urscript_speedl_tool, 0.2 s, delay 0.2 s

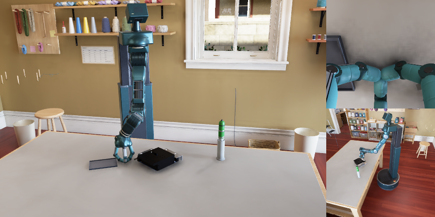R -229 788 1505, 4 98 -19, 95 -9 -30, 0, tips 0 -9 136, 8 5 137, -6 4 135. Base. Camera 1548, -1 30 95, 100 3 0

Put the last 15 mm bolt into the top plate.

speedl(in_tool([-0.006, 0.004, -0.027, 0.00, 0.00, 0.00]), a=5)
rq_move(255)
set_thumb([0.000, 0.000, 0.000])
set_index([0.000, 0.000, 0.000])
set_middle([0.000, 0.000, 0.000])
set_base([0.000, 0.000, 0.00])
